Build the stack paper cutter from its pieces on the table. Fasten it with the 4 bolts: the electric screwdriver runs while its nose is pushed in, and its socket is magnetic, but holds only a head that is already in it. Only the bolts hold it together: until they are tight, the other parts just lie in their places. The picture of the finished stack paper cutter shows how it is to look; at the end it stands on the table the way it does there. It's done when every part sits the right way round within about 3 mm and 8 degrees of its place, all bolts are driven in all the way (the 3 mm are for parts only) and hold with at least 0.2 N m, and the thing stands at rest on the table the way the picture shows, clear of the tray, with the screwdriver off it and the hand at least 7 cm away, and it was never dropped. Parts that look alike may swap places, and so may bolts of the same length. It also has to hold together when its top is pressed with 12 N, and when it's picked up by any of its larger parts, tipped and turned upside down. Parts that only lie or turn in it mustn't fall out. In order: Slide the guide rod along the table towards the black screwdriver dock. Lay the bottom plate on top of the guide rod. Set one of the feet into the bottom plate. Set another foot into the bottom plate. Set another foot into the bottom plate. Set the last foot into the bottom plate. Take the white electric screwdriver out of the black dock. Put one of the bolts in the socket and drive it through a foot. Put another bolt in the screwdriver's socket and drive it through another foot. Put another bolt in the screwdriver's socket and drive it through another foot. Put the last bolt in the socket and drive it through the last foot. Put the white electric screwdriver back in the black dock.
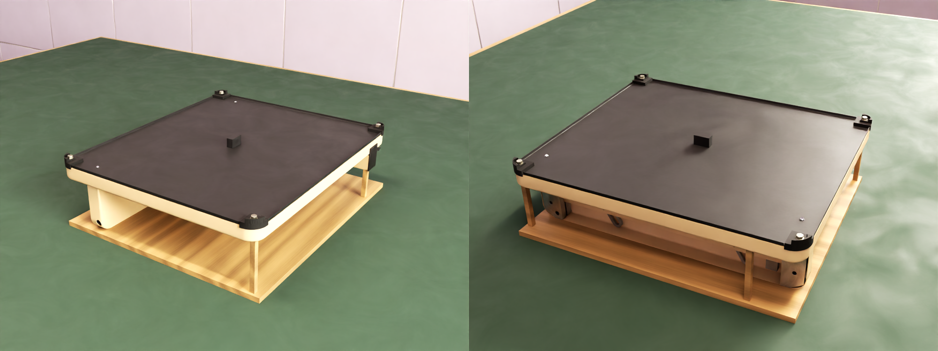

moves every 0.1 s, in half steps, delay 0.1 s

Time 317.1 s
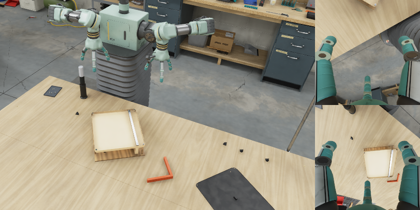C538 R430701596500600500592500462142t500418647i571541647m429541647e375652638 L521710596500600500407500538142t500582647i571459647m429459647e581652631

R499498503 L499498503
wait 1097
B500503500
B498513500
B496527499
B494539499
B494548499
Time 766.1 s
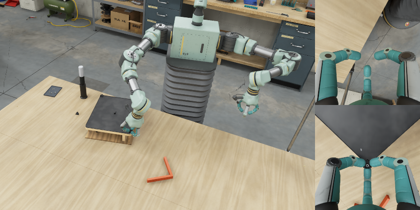C538 R486768530479596518597519514012t500486632i513507633m488507632e478688583 L645747559500600500441500581033t500525633i521488633m479488632e702680600

R495512504
R494504507498500501500m502499499
R494502507
hold
Ri499499500
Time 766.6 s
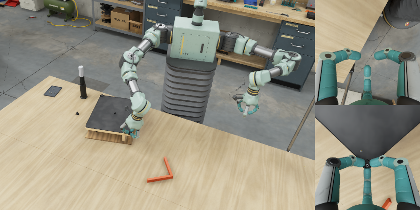C538 R485770531478596518597520514013t500485632i512507632m488506633e478689584 L645747559500600500441500581033t500525633i521488633m479488632e702680600

Ri500499500
hold
hold
hold
hold
hold
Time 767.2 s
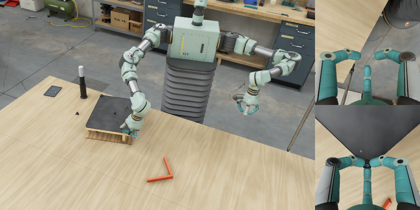C538 R485770531478596518597520514013t500485632i512507632m488507632e478689584 L645747559500600500441500581033t500525633i521488633m479488632e702680600

hold
Rt500501500
Rm501500500
Rt500499500m499500500
Rt500498500i502501500m498501500
Rt500496500i503502500m497502500
Rt500496500i504503500m496502500
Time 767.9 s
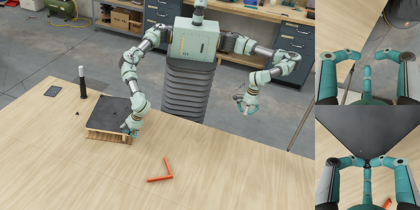C538 R485770531478596518597520514014t500484632i513507632m487507632e478689584 L645747559500600500441500581033t500525633i521488633m479488632e702680600

Ri503502500m497502500
Ri502501500m497502500
Rt500499500
R500488504i501501500
R500478504
R501462506i501501500
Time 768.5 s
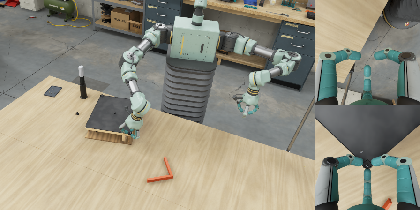C538 R485770531478596518597520514023t500480632i517509632m483510632e477688584 L645747559500600500441500581033t500525633i521488633m479488632e702680600

R502448508
R502446508
R499450507
R499464507
R498478505
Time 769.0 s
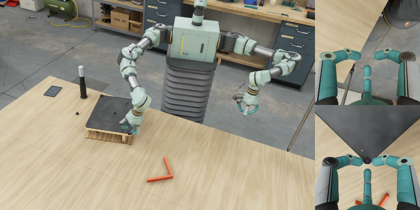C538 R485762531478596517597520514024t500480632i517510632m483510632e475682585 L645747559500600500441500581033t500525633i521488633m479488632e702680600

hold
hold
hold
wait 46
R499504503498502496500
R498512501497504493500
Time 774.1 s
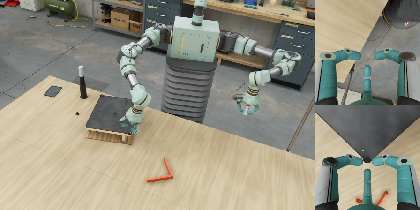C538 R485760532478596518597520514024t500480632i517510632m483510632e475682585 L645747559500600500441500581033t500525633i521488633m479488632e702680600

R497524499497506488500
R497534499495506485500
R496538500495506485500
R496538500496504486500
R496530502
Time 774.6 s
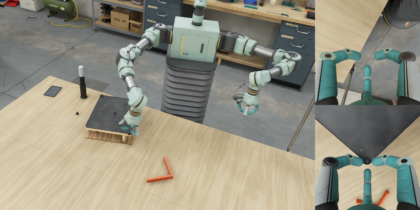C538 R485766531487598516599512510024t500480632i517510632m483510632e473687586 L645747559500600500441500581033t500525633i521488633m479488632e702680600

R498524501
R499514503
hold
hold
Rt500503500i498499500m503498500
